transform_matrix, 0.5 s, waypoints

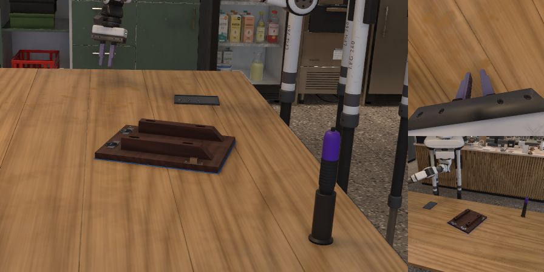R 684 -445 90, 22 19 -96, 74 -68 4, 20. Base. Camera 1620 1649 591, -51 -80 -31, -85 53 5
matrix: 0.639 0.736 0.222 0.684 0.712 -0.676 0.191 -0.445 0.290 0.036 -0.956 0.090; gripper: 0.020
base: 0.000 0.000 0.000

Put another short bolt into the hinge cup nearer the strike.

matrix: 0.410 0.911 -0.052 0.630 0.892 -0.412 -0.183 -0.343 -0.188 0.029 -0.982 0.076; gripper: 0.030
